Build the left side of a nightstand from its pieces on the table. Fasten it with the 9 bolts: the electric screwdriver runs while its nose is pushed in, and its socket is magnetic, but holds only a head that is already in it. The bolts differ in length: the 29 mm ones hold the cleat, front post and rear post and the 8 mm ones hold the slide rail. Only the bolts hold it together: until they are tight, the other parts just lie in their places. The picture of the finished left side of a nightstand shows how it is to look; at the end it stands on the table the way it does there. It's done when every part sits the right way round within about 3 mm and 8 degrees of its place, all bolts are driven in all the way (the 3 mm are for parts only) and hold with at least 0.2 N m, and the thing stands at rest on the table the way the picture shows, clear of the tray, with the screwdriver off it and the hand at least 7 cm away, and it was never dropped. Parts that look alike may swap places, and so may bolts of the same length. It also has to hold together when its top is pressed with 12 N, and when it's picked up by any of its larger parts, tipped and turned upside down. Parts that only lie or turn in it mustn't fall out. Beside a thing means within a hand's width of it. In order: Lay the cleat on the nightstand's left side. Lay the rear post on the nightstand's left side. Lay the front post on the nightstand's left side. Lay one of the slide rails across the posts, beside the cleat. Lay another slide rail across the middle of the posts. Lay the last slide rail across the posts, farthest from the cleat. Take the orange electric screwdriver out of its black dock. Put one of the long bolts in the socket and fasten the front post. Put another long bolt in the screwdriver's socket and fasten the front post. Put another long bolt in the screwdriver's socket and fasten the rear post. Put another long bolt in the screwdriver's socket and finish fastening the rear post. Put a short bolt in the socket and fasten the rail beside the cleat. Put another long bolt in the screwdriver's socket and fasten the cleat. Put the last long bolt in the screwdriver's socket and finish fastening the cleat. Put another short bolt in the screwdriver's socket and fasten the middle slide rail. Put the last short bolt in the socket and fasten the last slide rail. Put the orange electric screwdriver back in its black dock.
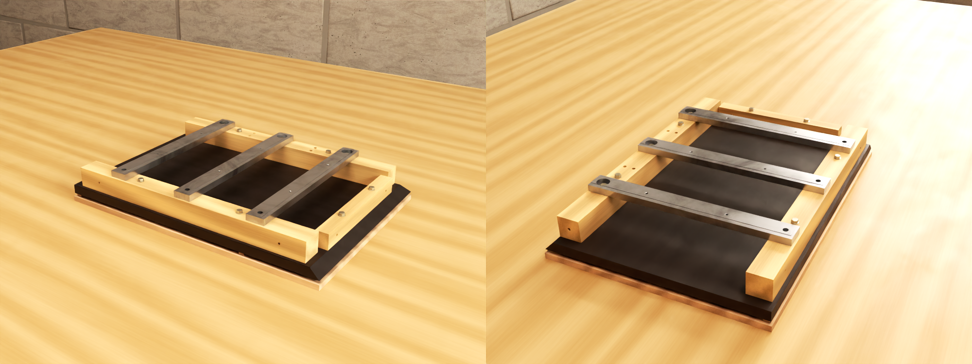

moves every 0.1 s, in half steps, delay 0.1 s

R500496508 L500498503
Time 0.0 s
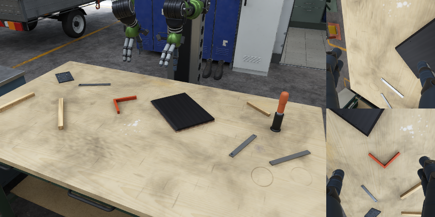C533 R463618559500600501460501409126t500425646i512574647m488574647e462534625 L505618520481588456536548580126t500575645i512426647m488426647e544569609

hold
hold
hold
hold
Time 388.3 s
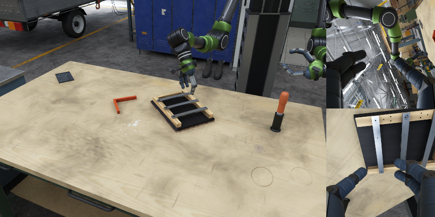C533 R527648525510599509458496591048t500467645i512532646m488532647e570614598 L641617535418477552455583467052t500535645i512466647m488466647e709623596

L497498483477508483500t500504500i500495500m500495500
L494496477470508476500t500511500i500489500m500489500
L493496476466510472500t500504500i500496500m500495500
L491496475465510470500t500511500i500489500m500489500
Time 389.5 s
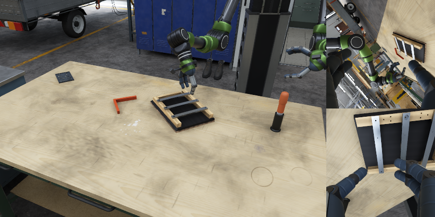C533 R527648525510599509458496591048t500467645i512532646m488532647e570614599 L637618523433543560481569430112t500565646i512436647m488436647e700613579

L489500475465512470500t500509499i500490499m500491499
L489504475462512470500t500503499
L487510476462512470500t500502500
L489514477462510470500m500499500
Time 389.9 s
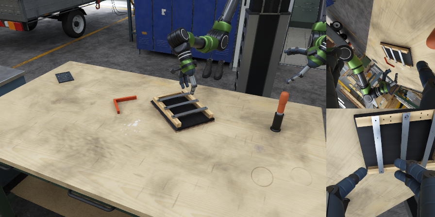C533 R527648525510599509458496591048t500467645i512532646m488532647e570614599 L635620518446565554486556418126t500574645i512426646m488427647e695610576

L489518477465510470500
L489518477465510470500
L489520477465512470500
L489520477463512469500
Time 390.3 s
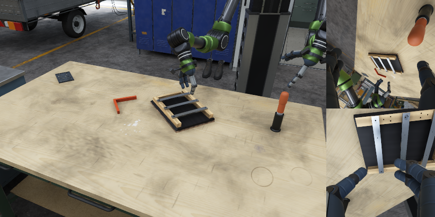C533 R527648525510599509458496591048t500467645i512532646m488532647e570614599 L633623514461582542489541410126t500575646i512426646m488426647e690609577

L489522477462512470500
L489522477462512470500
L489522480463512472500
L489522480465510470500
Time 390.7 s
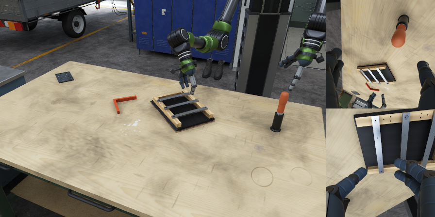C533 R527648525510599509458496591048t500467645i512532646m488532647e570614599 L631627509478594526488524404126t500575646i512426646m488426647e685609579

L490522479465510470500
L490520479466510472500
L490518482467510476500
L493514487474508480500
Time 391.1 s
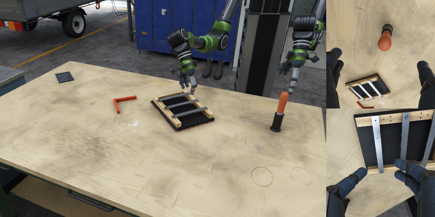C533 R527648525510599509458496591048t500467645i512532646m488532647e570614599 L630631505494599509485508402126t500575646i512426646m488426647e681610583

L496510493480506486500
L499506496
hold
hold
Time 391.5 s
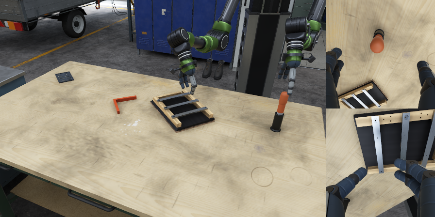C533 R527648525510599509458496591048t500467645i512532646m488532647e570614599 L629633504500600501482501402126t500575646i512426646m488426647e680610584

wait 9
Lt500498500i500501500m500501500
L503500503t500495502i500505502m500504502
L504504504t500489504i500510503m500509503
L507510507499500499500t500481505i500516504m500515504
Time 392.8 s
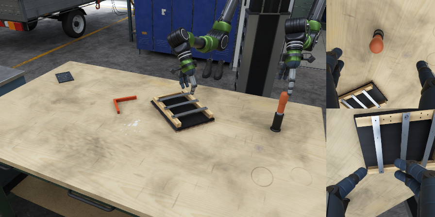C533 R527648525510599509458496591048t500467645i512532646m488532647e570614599 L629633504500600500482500402126t500572647i512429647m488428647e680611585

L510514507t500481504i500515503m500515503
L511518508497500500500t500482502i500513502m500513502
L511520508497500500500i500508501m500508501
L513524510t500491499i500507500m500507500
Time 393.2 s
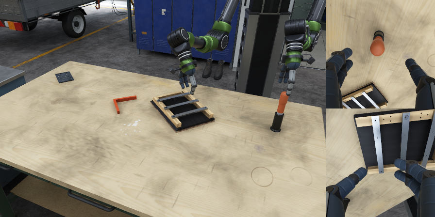C533 R527648525510599509458496591048t500467645i512532646m488532647e570614599 L630635504500600499482500402088t500550651i512445651m488445651e682612587

L513528510497498500500t500495498m500505499
L509536508t500495498i500506499m500506499
L507546507t500496498i500505499m500505499
L506560506t500493497i500508498m500508498
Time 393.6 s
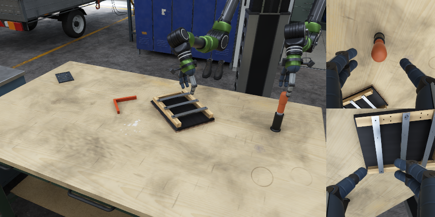C533 R527648525510599509458496591048t500467645i512532646m488532647e570614599 L632640505501600498483498401073t500543649i512452650m488452650e684615589

L506568503t500493497i500507498m500508498
L504576501t500486495i500514496m500514496
L504580501t500478492i500523494m500522494
L503578500t500477492i500524494m500524494
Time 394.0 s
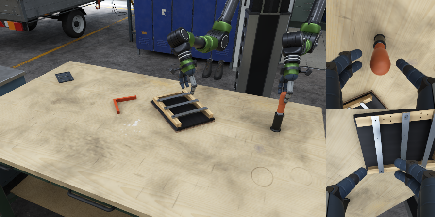C533 R527648525510599509458496591048t500467645i512532646m488532647e570614599 L632651506501600498483499401050t500531645i512464647m488464647e686616592

L503570500t500507501i500499500m500499500
L504558501t500516504i500490502
L503544503t500519505i500487503m500487503
L503524503t500507502i500494501m500494501
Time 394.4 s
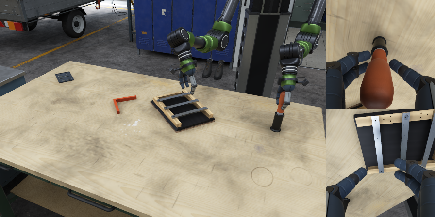C533 R527648525510599509458496591048t500467645i512532646m488532647e570614599 L632662505501600498483499401044t500531645i512470646m488470646e687617593

Li500499500m500498500
Lt500498500m500501500
Lm500501500
hold
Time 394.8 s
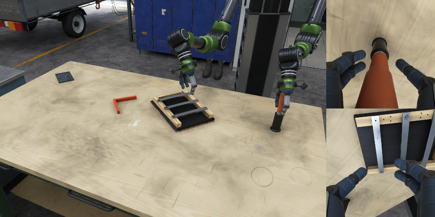C533 R527648525510599509458496591048t500467645i512532646m488532647e570614599 L632665506501600498483498401050t500534646i512467646m488467647e687617593

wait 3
Lt500499500m500501500
Lt500497499i500502500m500502500
L503500500499500499500t500489498i500508499m500508499
L503502500t500481495i500514497m500514497
Lt500479494i500516496m500517496
L501504501t500506502i500497501m500497501
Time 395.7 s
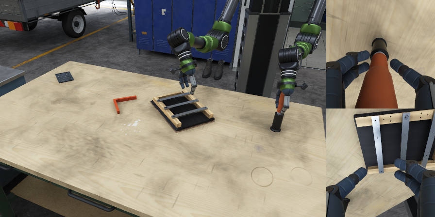C533 R527648525510599509458496591048t500467645i512532646m488532647e570614599 L632665505501600498483498401023t500519642i512478644m488478645e687617593

L503504503t500514503m500491502
L503506503t500516504i500489503m500490502
L503506503t500507501i500495501m500495501
L501504501t500501500m500499500
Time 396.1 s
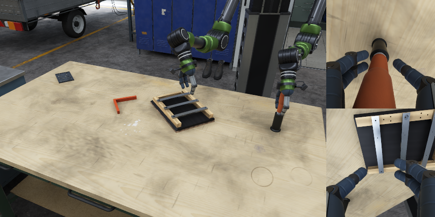C533 R527648525510599509458496591048t500467645i512532646m488532647e570614599 L632666505501600498483498401046t500533646i512470647m488469647e687617593

L501504501
L501506501i500501500
Lt500499500
L501498501
L503498503
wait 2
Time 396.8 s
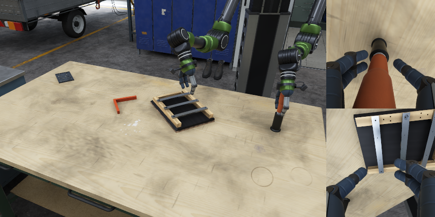C533 R527648525510599509458496591048t500467645i512532646m488532647e570614598 L632666505501600498483498401044t500531645i512470647m488470646e687617593

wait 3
Lt500499500i500501500
L501506501t500496499i500504499m500503499
L501510501t500492498i500506499m500506499
Lt500488497i500510498m500510498
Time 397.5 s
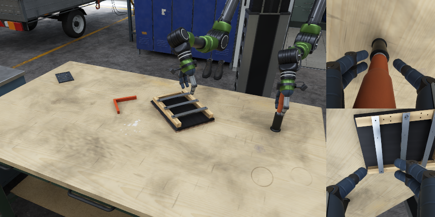C533 R527648525510599509458496591048t500467645i512532646m488532647e570614598 L632666505501600498483498401040t500529645i512472646m488471646e687617593

L503510503t500489497i500509498m500509498
Lt500500502i500502501m500502501
Lt500501503i500498502m500498502
Lt500500501i500501500m500501501
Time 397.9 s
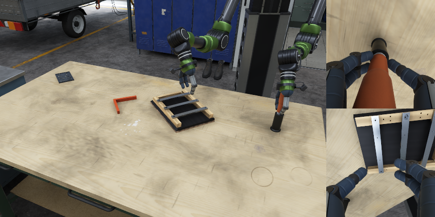C533 R527648525510599509458496591048t500467645i512532646m488532647e570614598 L632667505501600497483497401026t500521644i512478646m488478645e687617593

Lt500488496i500511497m500510498
Lt500479491i500518494m500518494
L501498501500500500500t500480491i500518494m500517494
Lt500481492i500517494m500517494
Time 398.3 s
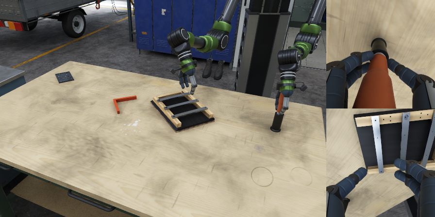C533 R527648525510599509458496591048t500467645i512532646m488532647e570614598 L632667505501600497483498401020t500517643i512481646m488480646e687617593

hold
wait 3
Lt500491497i500509498m500509498
Lt500499500i500500501m500500501
Lt500501500i500499500m500499500
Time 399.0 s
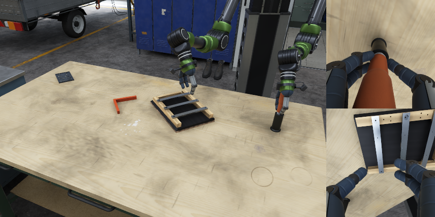C533 R527648525510599509458496591048t500467645i512532646m488532647e570614599 L632666505501600497483498401022t500518644i512480647m488479647e687617593

Lt500503499i500498499m500497499
Lt500503499i500497499m500497499
Lt500503500
Li500497500m500498500
Li500499500m500499500
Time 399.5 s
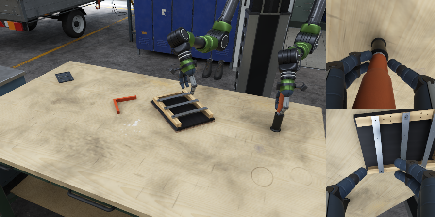C533 R527648525510599509458496591048t500467645i512532646m488532647e570614599 L632666505501600497483498401029t500522644i512476646m488475646e687617593

Lt500503501i500498500
Lt500504501
L501502501500500503500t500504501m500499500
Li500499501
hold
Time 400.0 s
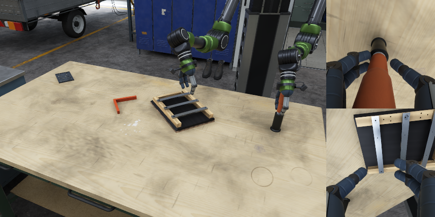C533 R527648525510599509458496591048t500467645i512532646m488532647e570614599 L632666505500600497483497401034t500526645i512475646m488475646e687617593

hold
Lt500497501i500504500m500503501
Lt500496501i500505500m500504501
Li500505500
Lt500495500i500505500m500505500
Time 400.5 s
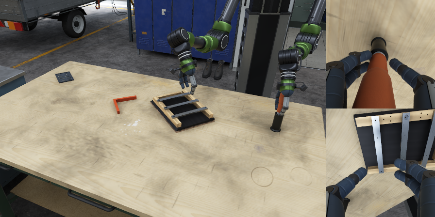C533 R527648525510599509458496591048t500467645i512532646m488532647e570614599 L632666505500600497483497401029t500523646i512477647m488477647e687617593

Lt500494500i500500499m500506500
Lt500494500m500501500
Lt500494500
Lt500495498i500505499m500506498
